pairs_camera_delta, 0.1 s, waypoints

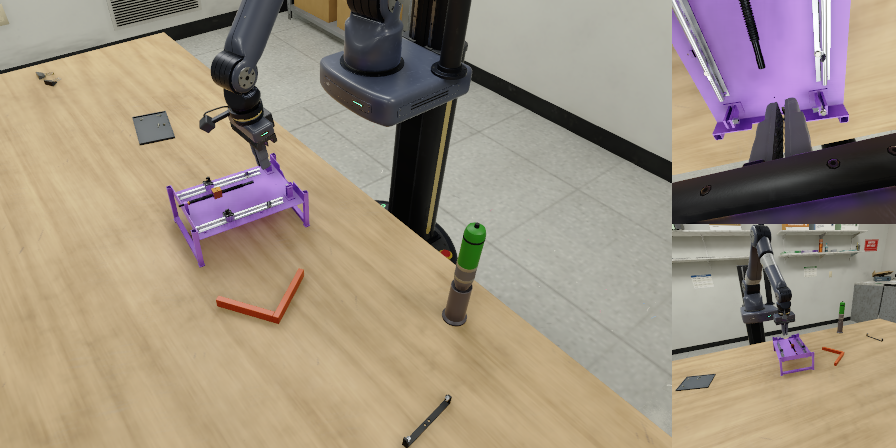R -160 -137 1196, 14 67 73, -61 -52 60, 6. Base. Camera 842, 1 -74 -67

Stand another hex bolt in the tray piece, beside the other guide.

position x=+33 y=+27 z=-20 rotation rx=+2.7 ry=+5.2 rz=+1.4 grip=-6 | base forward=+0 left=-1 turn_left=+0.0
